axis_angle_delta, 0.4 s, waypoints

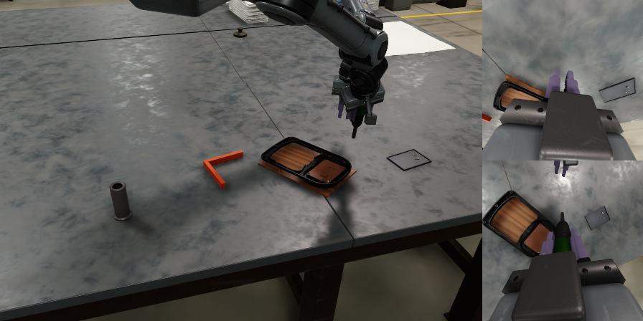R 461 78 213, -10 56 -82, 81 52 26, 31. L 385 290 93, 0 0 -100, 98 18 0, 14. Base. Camera 615 -993 758, -35 75 -56, 90 43 0

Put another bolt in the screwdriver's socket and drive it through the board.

right position: -0.2 0.0 0.0; rotation: 0.79 0.55 -0.25 0.1; gripper: 0.0
left position: -0.3 0.0 -0.1; rotation: -0.38 0.92 -0.07 0.1
base: -4.7 -4.3 9.7
